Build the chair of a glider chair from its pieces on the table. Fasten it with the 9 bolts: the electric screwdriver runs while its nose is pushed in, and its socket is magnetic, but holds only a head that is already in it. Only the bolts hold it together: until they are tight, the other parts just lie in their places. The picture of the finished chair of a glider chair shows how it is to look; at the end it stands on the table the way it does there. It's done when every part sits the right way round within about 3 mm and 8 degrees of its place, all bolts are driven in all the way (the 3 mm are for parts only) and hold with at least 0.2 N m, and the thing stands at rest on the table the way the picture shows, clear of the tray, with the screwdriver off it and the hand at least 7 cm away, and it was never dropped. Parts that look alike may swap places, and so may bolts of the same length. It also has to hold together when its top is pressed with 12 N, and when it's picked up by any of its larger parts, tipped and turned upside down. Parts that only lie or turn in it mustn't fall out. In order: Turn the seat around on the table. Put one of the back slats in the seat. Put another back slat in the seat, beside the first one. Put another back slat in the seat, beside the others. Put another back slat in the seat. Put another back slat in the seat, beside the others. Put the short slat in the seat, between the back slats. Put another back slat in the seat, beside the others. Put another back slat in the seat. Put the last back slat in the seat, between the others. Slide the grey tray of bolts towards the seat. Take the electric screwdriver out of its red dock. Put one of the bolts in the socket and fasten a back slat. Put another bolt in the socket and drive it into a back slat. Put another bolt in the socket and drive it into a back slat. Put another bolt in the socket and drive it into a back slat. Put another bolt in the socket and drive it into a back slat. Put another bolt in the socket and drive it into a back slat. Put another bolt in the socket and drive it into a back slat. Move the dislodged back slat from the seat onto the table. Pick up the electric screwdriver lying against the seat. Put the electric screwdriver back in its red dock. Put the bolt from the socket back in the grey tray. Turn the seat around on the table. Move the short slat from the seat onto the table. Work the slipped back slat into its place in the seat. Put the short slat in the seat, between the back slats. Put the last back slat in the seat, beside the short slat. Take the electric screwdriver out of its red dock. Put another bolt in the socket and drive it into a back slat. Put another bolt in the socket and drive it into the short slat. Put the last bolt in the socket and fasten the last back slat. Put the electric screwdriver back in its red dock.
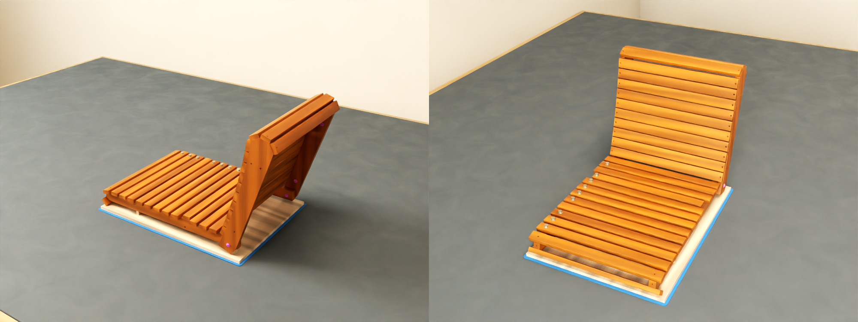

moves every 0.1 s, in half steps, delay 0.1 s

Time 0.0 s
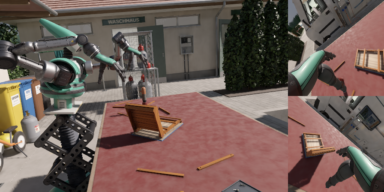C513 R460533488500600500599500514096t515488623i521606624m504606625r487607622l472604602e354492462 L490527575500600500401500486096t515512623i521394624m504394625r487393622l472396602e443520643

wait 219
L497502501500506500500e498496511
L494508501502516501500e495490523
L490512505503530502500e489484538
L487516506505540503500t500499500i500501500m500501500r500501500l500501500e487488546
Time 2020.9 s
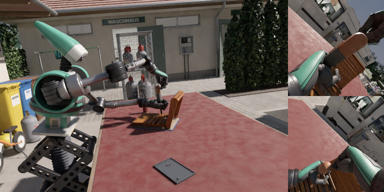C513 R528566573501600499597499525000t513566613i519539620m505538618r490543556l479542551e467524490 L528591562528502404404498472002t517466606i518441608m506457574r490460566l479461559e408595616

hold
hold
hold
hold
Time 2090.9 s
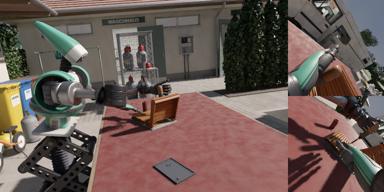C513 R468608550505600506567492574030t555604574i527643597m504653602r482645597l460623585e469544447 L531568572529500404404500471000t564404580i523420605m505416611r487421606l468431591e412585626

R549518542516500487500e501526517
R553518544518500483500
R556518546519500482500
R559512548518500483500
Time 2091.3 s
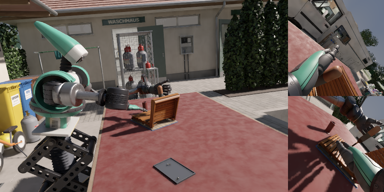C513 R478611559513598515566480573030t555604574i527643597m504653602r482645597l460623585e470549451 L531567572529500404404500471000t564404580i523420605m505416611r487421606l468431591e412584626

R561508552517502485500e499526531
R563506553515502488500
R562506555
R562508555
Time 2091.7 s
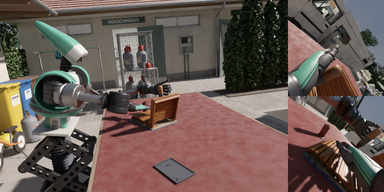C513 R491613570523594525563466569030t555604574i527643597m504653602r482645597l460623585e470554458 L531567572529500404404500471000t564404580i523420605m505416611r487421606l468431591e412584626

R562504555e504498555
R558506550
R554508545
R549514542
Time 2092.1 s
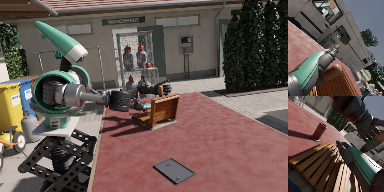C513 R503615580524594526563465569030t555604574i527643597m504653602r482645597l460623585e470555469 L531568572529500404404500471000t564404580i523420605m505416611r487421606l468431591e412585626

R542520537
R536524533e491510547
R529520526
R521514519
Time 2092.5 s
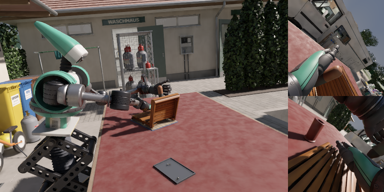C513 R513620589524593526563465569030t555604574i527643597m504653602r482645597l460623585e468557481 L531568572529500404404500471000t564404580i523420605m505416611r487421606l468431591e412585626

R511508509501500498500
hold
hold
hold
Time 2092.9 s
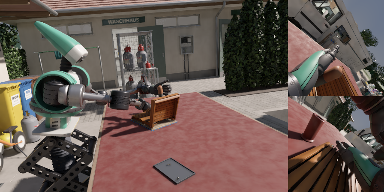C513 R515621591524593527563464569030t555604574i527643597m504653602r482645597l460623585e468558482 L531568572529500404404500471000t564404580i523420605m505416611r487421606l468431591e412585626

hold
hold
hold
hold
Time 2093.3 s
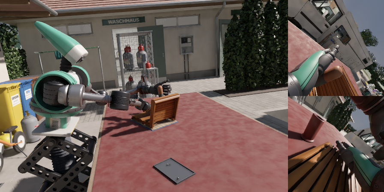C513 R515621591524593527563464569030t555604574i527643597m504653602r482645597l460623585e468558482 L531568572529500404404500471000t564404580i523420605m505416611r487421606l468431591e412585626

hold
hold
hold
hold
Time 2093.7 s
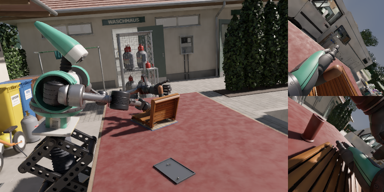C513 R515621591524593527563464569030t555604574i527643597m504653602r482645597l460623585e468558482 L531568572529500404404500471000t564404580i523420605m505416611r487421606l468431591e412585626

hold
hold
hold
hold
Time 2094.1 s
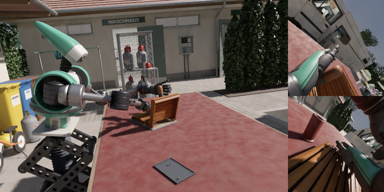C513 R515621591524593527563464569030t555604574i527643597m504653602r482645597l460623585e468558482 L531568572529500404404500471000t564404580i523420605m505416611r487421606l468431591e412585626

hold
hold
hold
hold
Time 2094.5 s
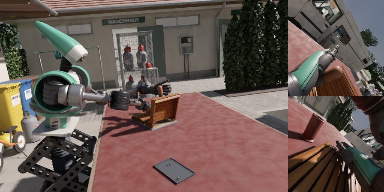C513 R515621591524593527563464569030t555604574i527643597m504653602r482645597l460623585e468558482 L531568572529500404404500471000t564404580i523420605m505416611r487421606l468431591e412585626

hold
hold
hold
hold
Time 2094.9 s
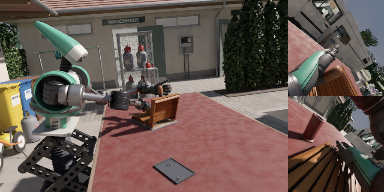C513 R515621591524593527563464569030t555604574i527643597m504653602r482645597l460623585e468558482 L531568572529500404404500471000t564404580i523420605m505416611r487421606l468431591e412585626

hold
hold
hold
hold
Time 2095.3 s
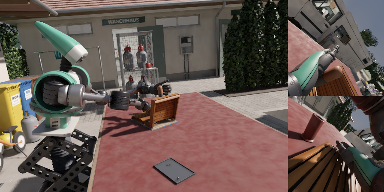C513 R515621591524593527563464569030t555604574i527643597m504653602r482645597l460623585e468558482 L531568572529500404404500471000t564404580i523420605m505416611r487421606l468431591e412585626

hold
hold
hold
hold
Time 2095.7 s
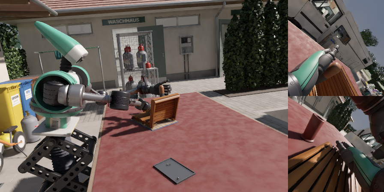C513 R515621591524593527563464569030t555604574i527643597m504653602r482645597l460623585e468558482 L531568572529500404404500471000t564404580i523420605m505416611r487421606l468431591e412585626

hold
hold
hold
hold
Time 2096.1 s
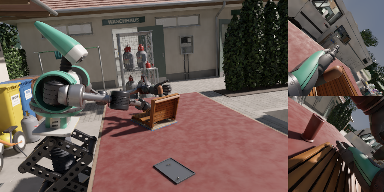C513 R515621591524593527563464569030t555604574i527643597m504653602r482645597l460623585e468558482 L531568572529500404404500471000t564404580i523420605m505416611r487421606l468431591e412585626

hold
hold
hold
hold
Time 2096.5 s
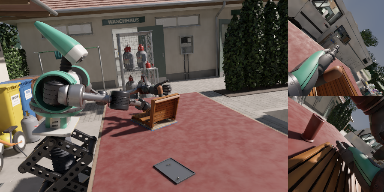C513 R515621591524593527563464569030t555604574i527643597m504653602r482645597l460623585e468558482 L531568572529500404404500471000t564404580i523420605m505416611r487421606l468431591e412585626

hold
hold
hold
hold
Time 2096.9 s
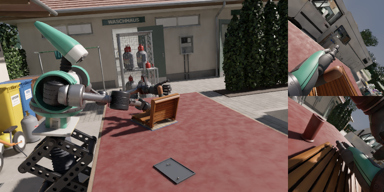C513 R515621591524593527563464569030t555604574i527643597m504653602r482645597l460623585e468558482 L531568572529500404404500471000t564404580i523420605m505416611r487421606l468431591e412585626

hold
hold
hold
hold
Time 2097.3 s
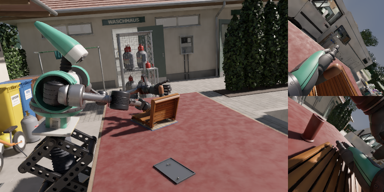C513 R515621591524593527563464569030t555604574i527643597m504653602r482645597l460623585e468558482 L531568572529500404404500471000t564404580i523420605m505416611r487421606l468431591e412585626

hold
hold
hold
hold
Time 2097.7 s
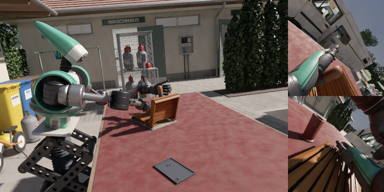C513 R515621591524593527563464569030t555604574i527643597m504653602r482645597l460623585e468558482 L531568572529500404404500471000t564404580i523420605m505416611r487421606l468431591e412585626

hold
hold
hold
hold
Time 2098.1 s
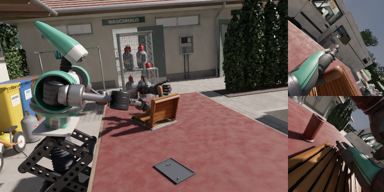C513 R515621591524593527563464569030t555604574i527643597m504653602r482645597l460623585e468558482 L531568572529500404404500471000t564404580i523420605m505416611r487421606l468431591e412585626

hold
hold
hold
hold
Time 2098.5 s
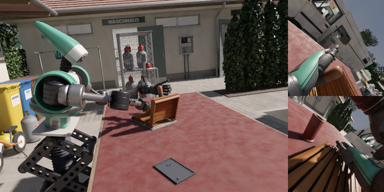C513 R515621591524593527563464569030t555604574i527643597m504653602r482645597l460623585e468558482 L531568572529500404404500471000t564404580i523420605m505416611r487421606l468431591e412585626

hold
hold
hold
hold
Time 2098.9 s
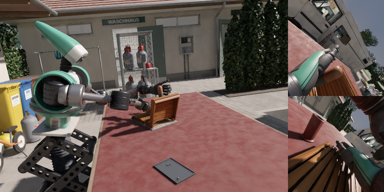C513 R515621591524593527563464569030t555604574i527643597m504653602r482645597l460623585e468558482 L531568572529500404404500471000t564404580i523420605m505416611r487421606l468431591e412585626

hold
hold
hold
hold
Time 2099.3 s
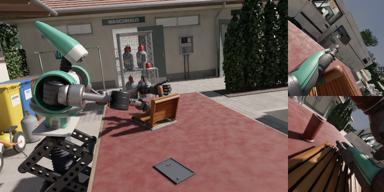C513 R515621591524593527563464569030t555604574i527643597m504653602r482645597l460623585e468558482 L531568572529500404404500471000t564404580i523420605m505416611r487421606l468431591e412585626

hold
hold
hold
hold
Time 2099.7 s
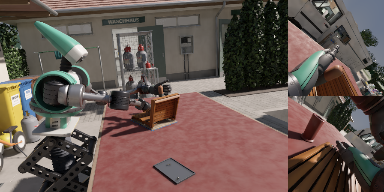C513 R515621591524593527563464569030t555604574i527643597m504653602r482645597l460623585e468558482 L531568572529500404404500471000t564404580i523420605m505416611r487421606l468431591e412585626

hold
hold
hold
hold
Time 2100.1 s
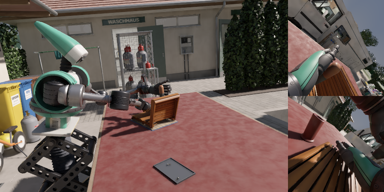C513 R515621591524593527563464569030t555604574i527643597m504653602r482645597l460623585e468558482 L531568572529500404404500471000t564404580i523420605m505416611r487421606l468431591e412585626

hold
hold
hold
hold
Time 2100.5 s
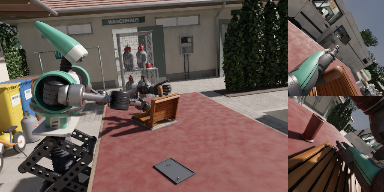C513 R515621591524593527563464569030t555604574i527643597m504653602r482645597l460623585e468558482 L531568572529500404404500471000t564404580i523420605m505416611r487421606l468431591e412585626

hold
hold
hold
hold
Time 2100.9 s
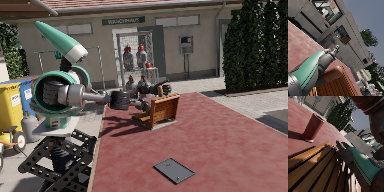C513 R515621591524593527563464569030t555604574i527643597m504653602r482645597l460623585e468558482 L531568572529500404404500471000t564404580i523420605m505416611r487421606l468431591e412585626

hold
hold
hold
hold
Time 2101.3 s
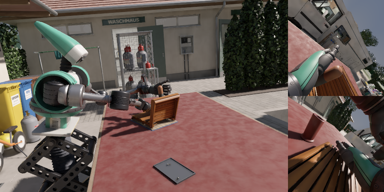C513 R515621591524593527563464569030t555604574i527643597m504653602r482645597l460623585e468558482 L531568572529500404404500471000t564404580i523420605m505416611r487421606l468431591e412585626

hold
hold
hold
hold
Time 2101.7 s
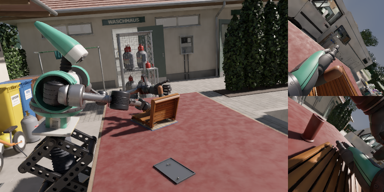C513 R515621591524593527563464569030t555604574i527643597m504653602r482645597l460623585e468558482 L531568572529500404404500471000t564404580i523420605m505416611r487421606l468431591e412585626

hold
hold
hold
hold
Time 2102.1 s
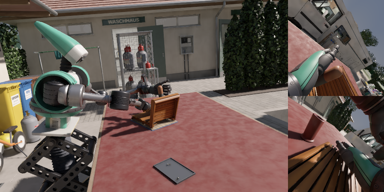C513 R515621591524593527563464569030t555604574i527643597m504653602r482645597l460623585e468558482 L531568572529500404404500471000t564404580i523420605m505416611r487421606l468431591e412585626

hold
hold
hold
hold
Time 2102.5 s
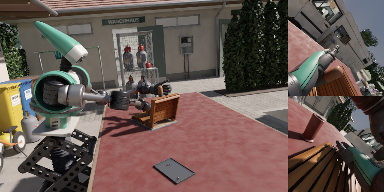C513 R515621591524593527563464569030t555604574i527643597m504653602r482645597l460623585e468558482 L531568572529500404404500471000t564404580i523420605m505416611r487421606l468431591e412585626

hold
hold
hold
hold
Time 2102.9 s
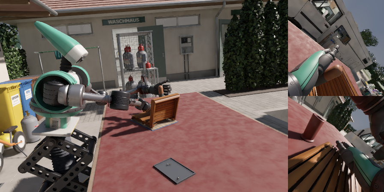C513 R515621591524593527563464569030t555604574i527643597m504653602r482645597l460623585e468558482 L531568572529500404404500471000t564404580i523420605m505416611r487421606l468431591e412585626

hold
hold
hold
hold
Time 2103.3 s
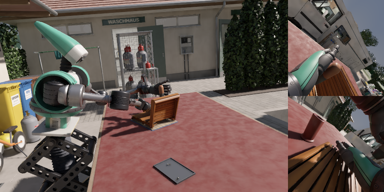C513 R515621591524593527563464569030t555604574i527643597m504653602r482645597l460623585e468558482 L531568572529500404404500471000t564404580i523420605m505416611r487421606l468431591e412585626

hold
hold
hold
hold
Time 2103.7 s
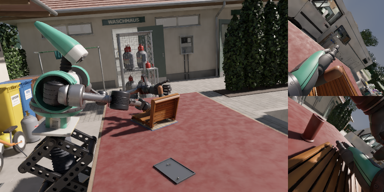C513 R515621591524593527563464569030t555604574i527643597m504653602r482645597l460623585e468558482 L531568572529500404404500471000t564404580i523420605m505416611r487421606l468431591e412585626

hold
hold
hold
hold
